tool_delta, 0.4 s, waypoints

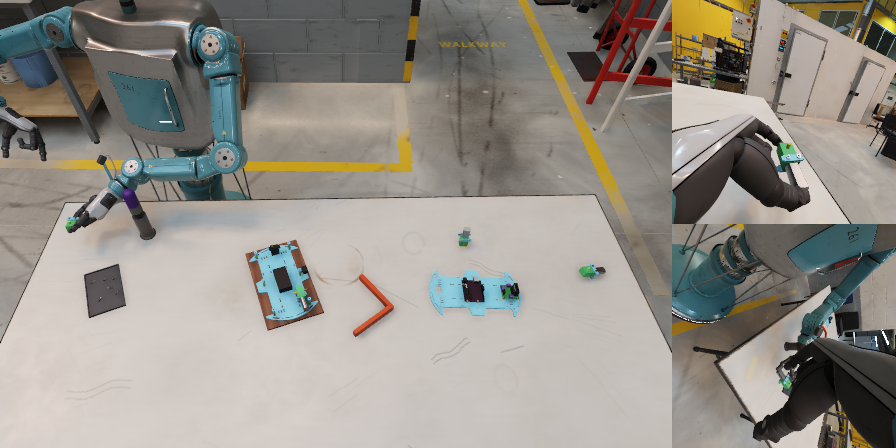R -907 938 1043, -13 85 -51, 99 17 3, 58, tips 15 -3 124, 15 96 126, 6 43 74. L -761 1063 902, -84 53 -11, -5 12 99, 43, tips 16 -7 124, 15 -87 125, 6 -44 63. Base. Camera 1148, -1 77 64, 100 1 0

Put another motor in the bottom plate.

R500500500500500500499t500501500m500500500 L577489453500500500485t501483499i501516499m500499500 B500500500
